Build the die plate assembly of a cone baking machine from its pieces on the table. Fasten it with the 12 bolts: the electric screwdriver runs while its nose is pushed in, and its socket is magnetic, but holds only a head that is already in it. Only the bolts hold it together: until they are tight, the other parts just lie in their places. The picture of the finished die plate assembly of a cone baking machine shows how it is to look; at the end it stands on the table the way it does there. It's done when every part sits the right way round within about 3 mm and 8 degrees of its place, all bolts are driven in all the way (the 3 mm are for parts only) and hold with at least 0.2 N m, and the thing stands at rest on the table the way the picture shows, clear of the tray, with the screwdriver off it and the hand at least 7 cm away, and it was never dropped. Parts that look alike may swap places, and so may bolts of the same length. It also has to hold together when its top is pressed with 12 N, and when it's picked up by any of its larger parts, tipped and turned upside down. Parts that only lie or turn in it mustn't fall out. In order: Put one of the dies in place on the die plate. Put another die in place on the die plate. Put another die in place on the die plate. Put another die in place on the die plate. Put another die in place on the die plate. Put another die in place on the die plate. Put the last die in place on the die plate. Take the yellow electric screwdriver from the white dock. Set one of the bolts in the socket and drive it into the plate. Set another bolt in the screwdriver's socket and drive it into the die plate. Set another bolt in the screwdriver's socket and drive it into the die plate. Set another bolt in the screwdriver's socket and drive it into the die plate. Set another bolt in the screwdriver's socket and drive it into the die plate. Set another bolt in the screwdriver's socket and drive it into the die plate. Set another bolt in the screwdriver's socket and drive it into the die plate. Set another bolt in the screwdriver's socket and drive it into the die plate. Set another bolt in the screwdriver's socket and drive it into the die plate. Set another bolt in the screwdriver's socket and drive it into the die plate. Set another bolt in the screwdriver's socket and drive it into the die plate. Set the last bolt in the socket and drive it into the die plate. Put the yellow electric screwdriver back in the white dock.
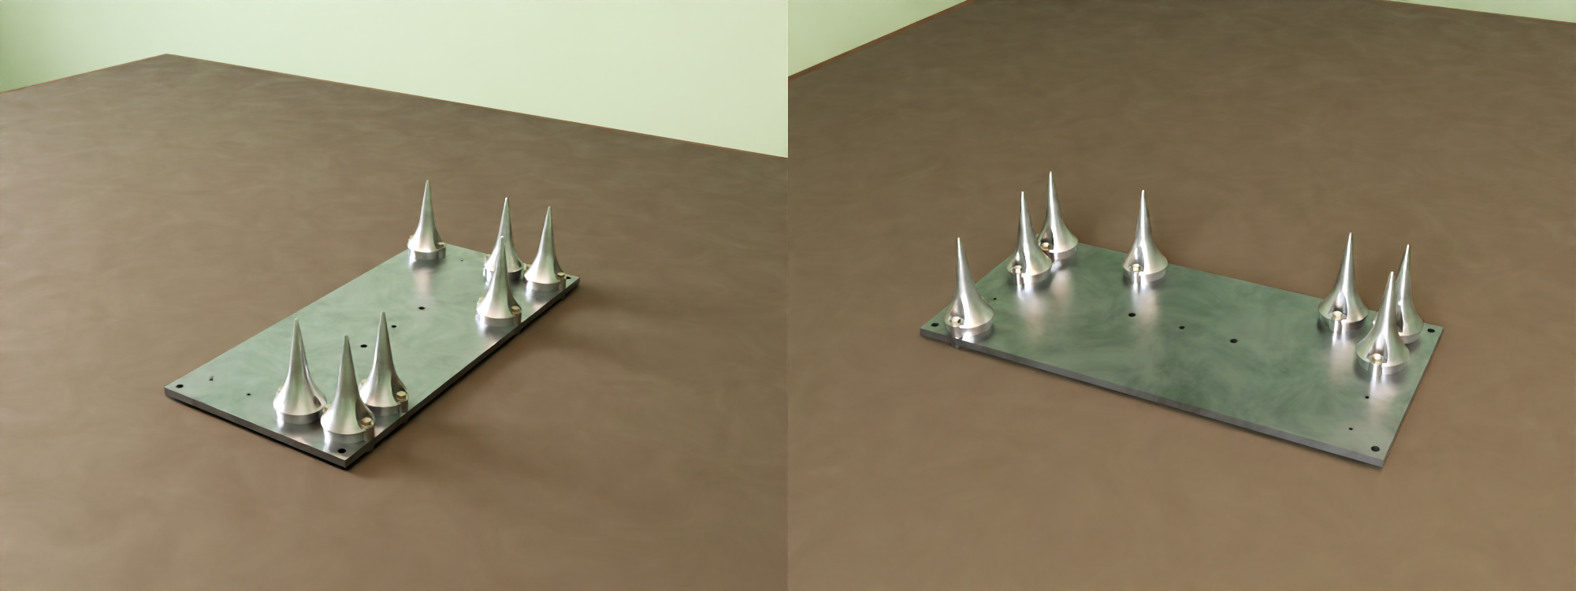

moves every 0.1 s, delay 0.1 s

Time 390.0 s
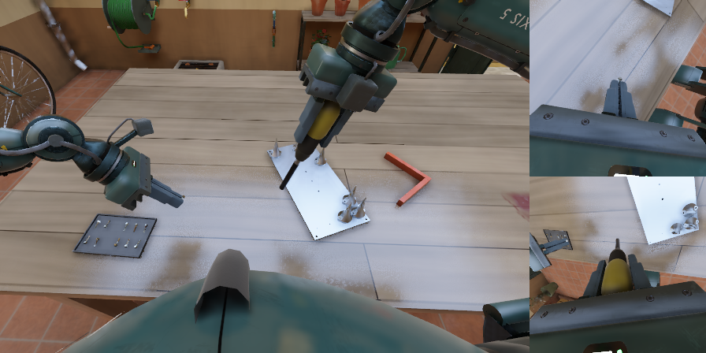C548 R510564324464593497592536511035e601533303 L456598319557582506533485407002e370541265

R457492504498500517500 L529480508512512492500
R468495503498500512500 L519487505507507496500
R479496502499500509500 L511491503503503498500
R489497501 L505495501
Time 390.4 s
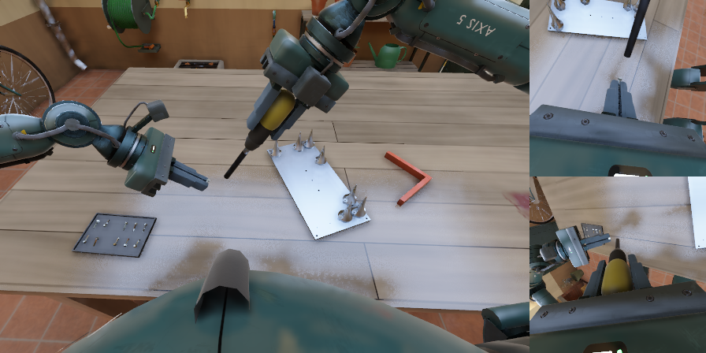C548 R492561326443582494581557510035e594537308 L468591323568573508513499401002e374541270

hold
hold
R501500500500500501500
hold
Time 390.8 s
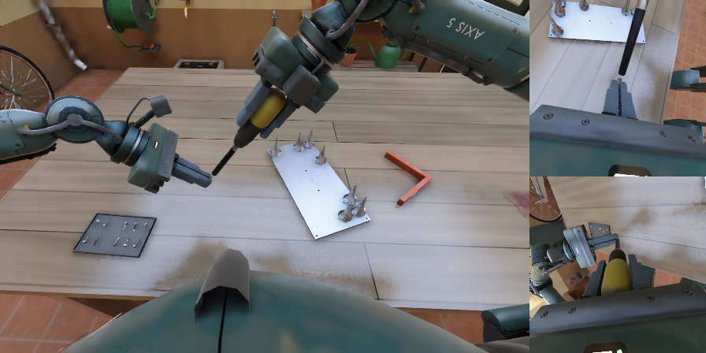C548 R489560326440579494579561509035e593538309 L470589323568572508512500401002e374541271

hold
hold
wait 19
L500499500
L500498500
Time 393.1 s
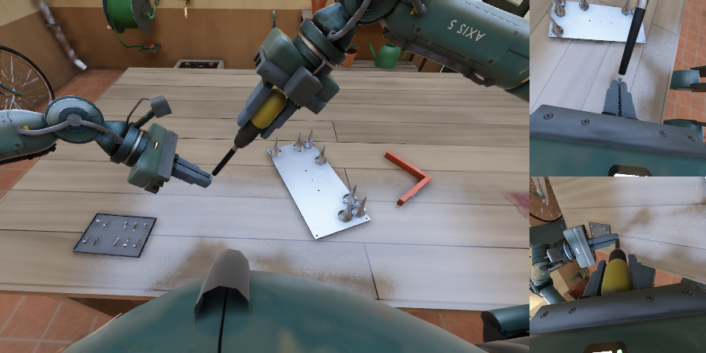C548 R489560326439579494578561509035e594538308 L469589323568573508512499401002e374541271

L501497500501500499500
L502496500
L503496500
L503496500
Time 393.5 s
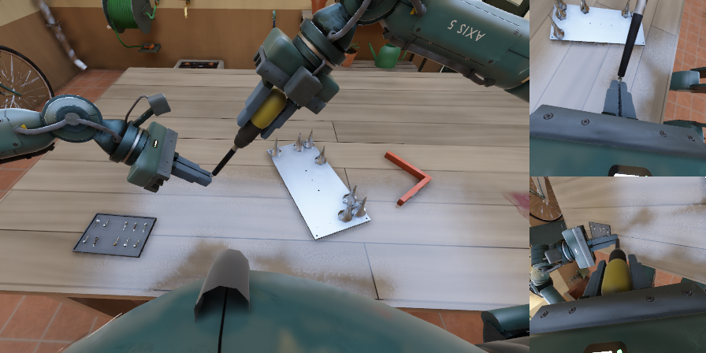C548 R489560326439579494578561509035e594538308 L470588323569572508512500401002e374541271

L504496500
L504496500
L505495500
L505493500
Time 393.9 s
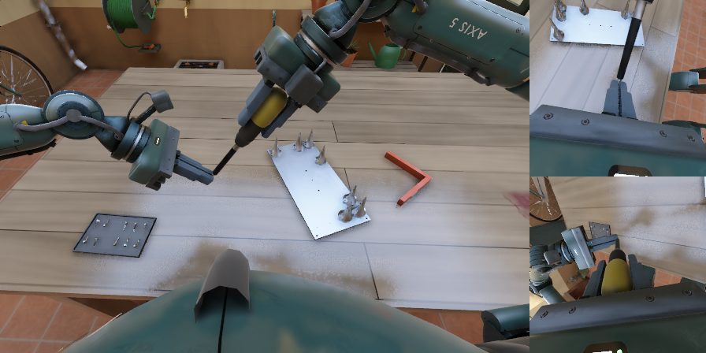C548 R489560326439579494578561509035e594538308 L471587323568572508512500401002e375540272

L505493500
L505493501
L504493501
hold
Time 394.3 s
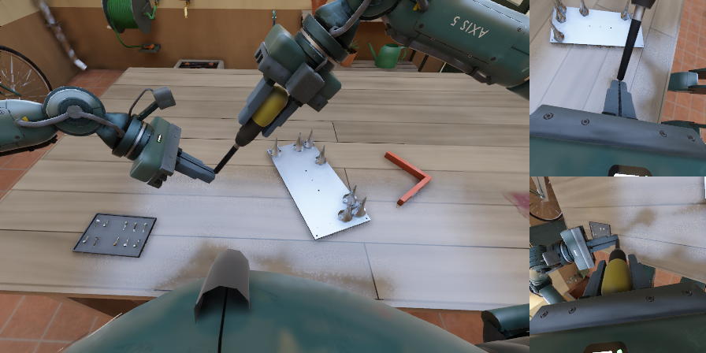C548 R490559326439579494578561510035e594538308 L472586323568573508512500401002e375539273

R498503499 L502497500
L501498500
L501499500
L501500500
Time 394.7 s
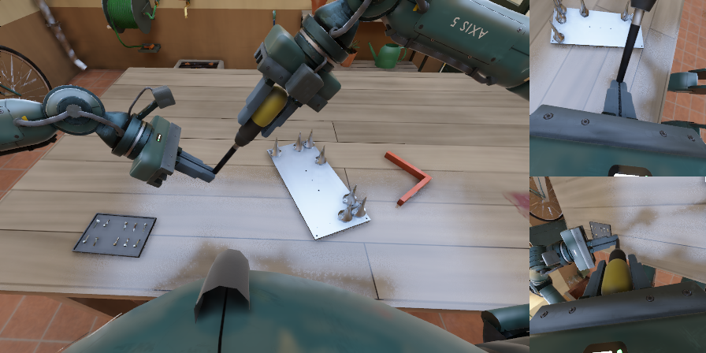C548 R489559326439579494578562509035e594538308 L472586323568573508512500401001e375539273

L501500500
L500499500
L500499500
L500500500
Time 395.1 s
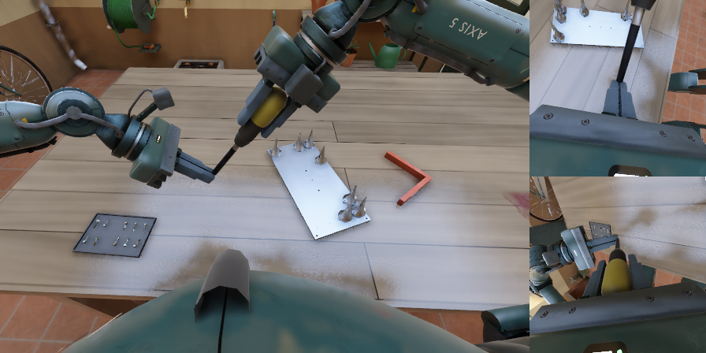C548 R489560326439579494578562509035e594538308 L471586323569572508512500401002e375540272

L500500500
L499500500
L499500500500500500500
hold
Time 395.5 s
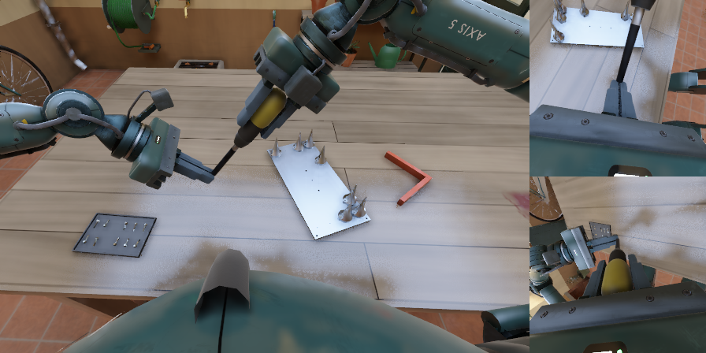C548 R489560326439579494578562509035e594538308 L471586323569572508512500401002e375540272

hold
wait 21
L500500500500500500514
L500500500500500500507
hold
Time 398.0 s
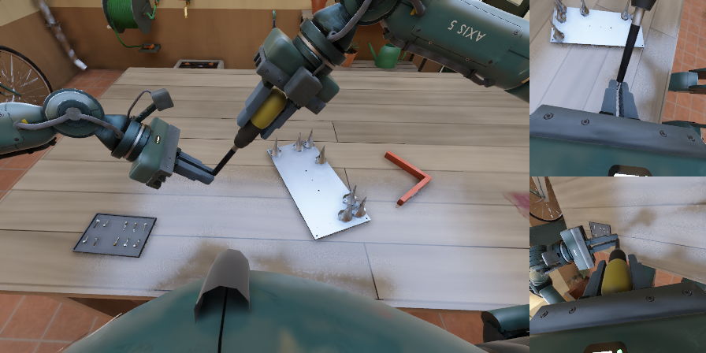C548 R489560326439579494578561509035e594538308 L471586323569572508512500401009e375540272

hold
R502498500 L498501499
R504495500500500500500 L495502499501501501500
R511493502500500498500 L488505498504505503500
R520493504501500495500 L481509497508509506500
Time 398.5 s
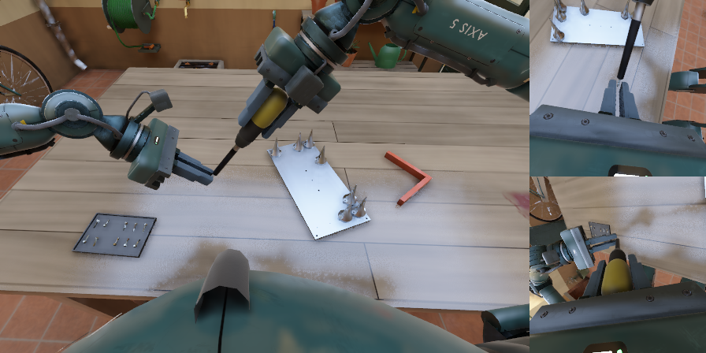C548 R490559326439579494579561509035e595537308 L470587323568573508510501401007e374540271

R532495505501500491500 L474513495512515510500
R542498505502500486500 L469517493516521514500e493496489
R550501505502500483500 L465519492517525517500
R555504506503500481500 L463520491517528518500
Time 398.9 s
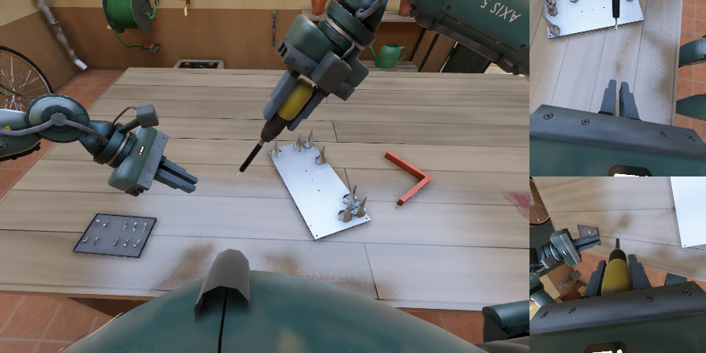C548 R502558328450586496586551510035e598535305 L460592321560580508489517402007e372541267

R557507506503500480500 L463521492516531518500
R556507505503500479500 L462520493515532518500
R553509505502500479500 L463519493513533518500
R549510504502500482500 L465519492511533518500
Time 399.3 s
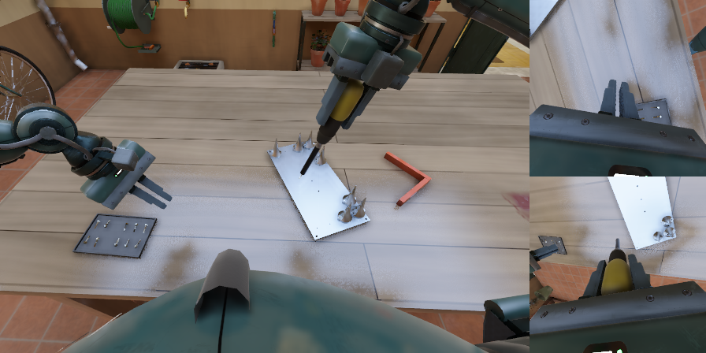C548 R525562330475597499596524512035e605532299 L444601318541591506444530423007e369541263

R540514504502500485500 L465519491509534518500
R528518503502500489500 L465519491507535518500e498497496
R516524502501500493500 L465519492504534517500
R508528502 L467519494502532515500
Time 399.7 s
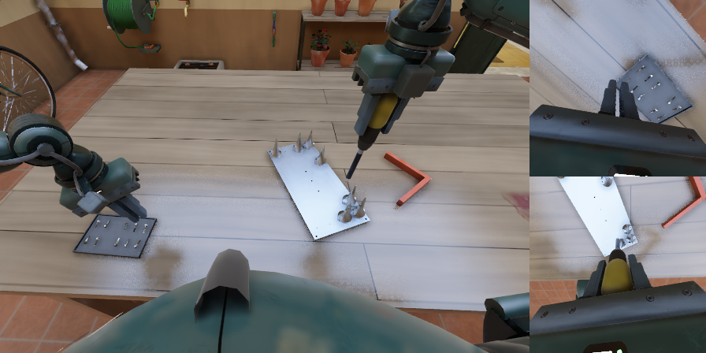C548 R542569331497600502599503512035e609532296 L429609315519598504409519464007e368541260

R503529501 L472518494501527512500
R500524500 L479517495500521509500
R499518500 L486514497500513506500
R499512500 L493510499500506503500
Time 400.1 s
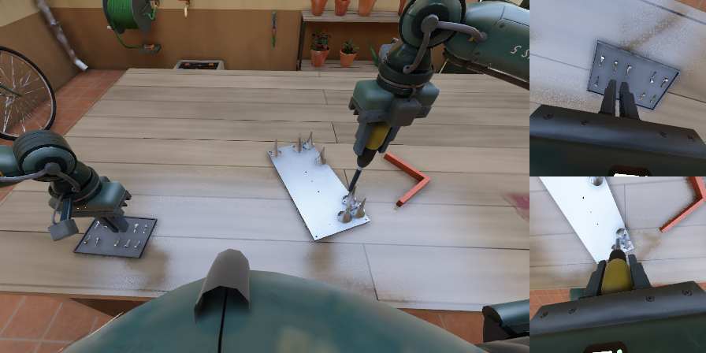C548 R544580332500600502599500512035e610537294 L417617313503600502400503503007e368542259

R500507500 L498506500500502501500
hold
hold
hold
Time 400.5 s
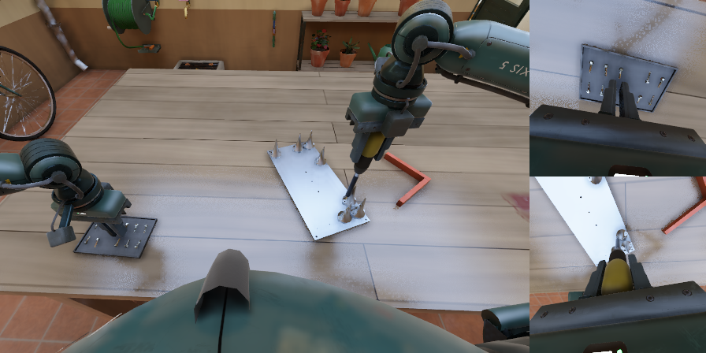C548 R544584332499600502599500512035e611538294 L416620313500600502400500508007e368543260

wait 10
R500500500
R500501500
R501502501
R501503501
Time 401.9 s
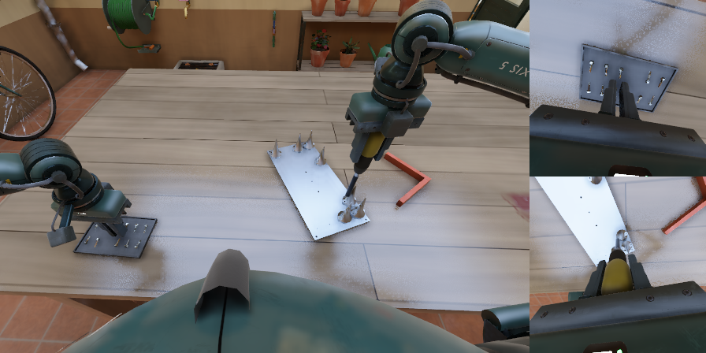C548 R544585332499600502599500512035e611538294 L416620313500600502400500508007e368543260

R500503500
R500503499
R500503499
R500504500
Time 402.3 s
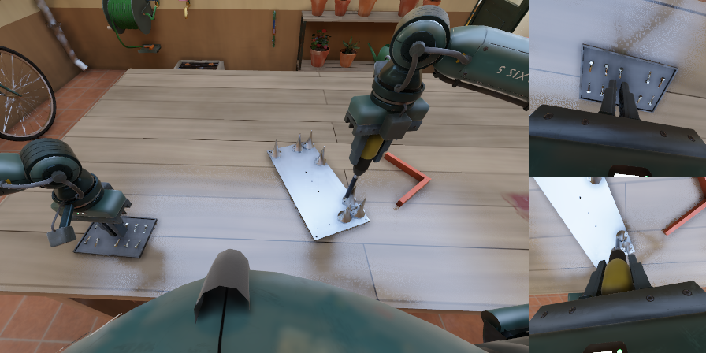C548 R544586332499600502599500512035e611539294 L416620313500600502400500508007e368543260

R500504500
R500504500
R501503500
R501502501
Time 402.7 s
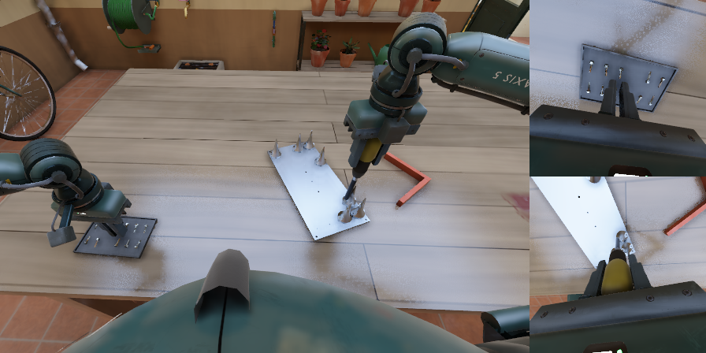C548 R544588332499600502599500512035e611540294 L416620313500600502400500508007e368543260

hold
R500500500
hold
hold
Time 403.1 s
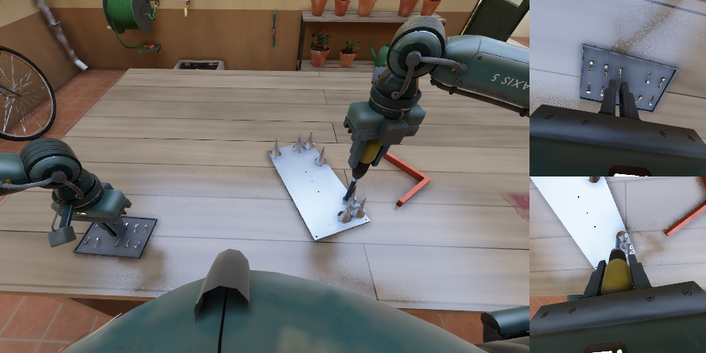C548 R545589332499600502599501512035e611540294 L416620313500600502400500508007e368543260

hold
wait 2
R500501500
R500502500
R500503500
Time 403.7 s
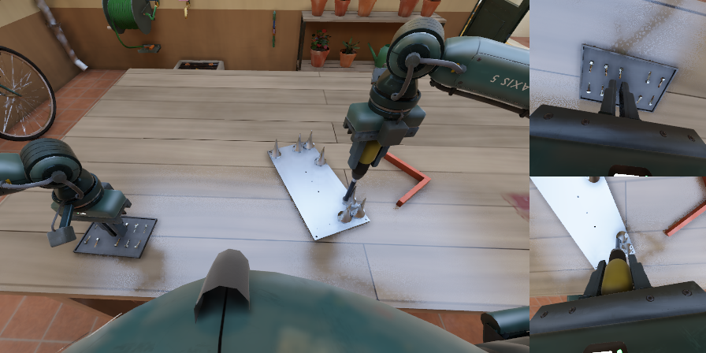C548 R545589332499600502599501512035e611540294 L416620313500600502400500508007e368543260

R500504500500500499500
hold
R501504501
hold
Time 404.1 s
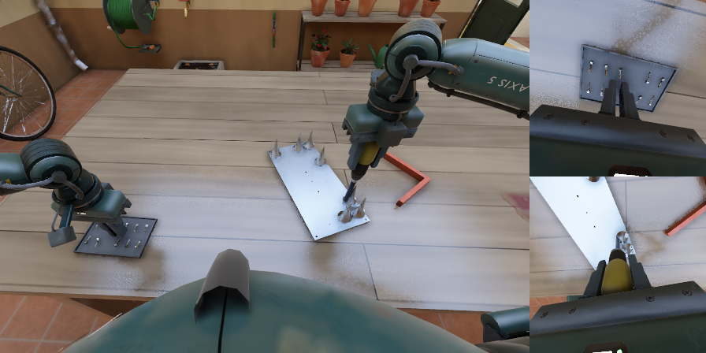C548 R545590332500600502599500512035e611540294 L416620313500600502400500508007e368543260

R501504500
hold
R501504500 L500500500
hold
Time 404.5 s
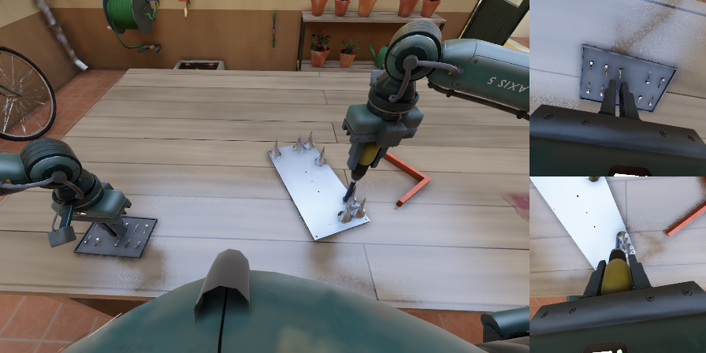C548 R545590332499600502599500512035e611540294 L416620313500600502400500508007e368543260

R501504501
hold
hold
hold
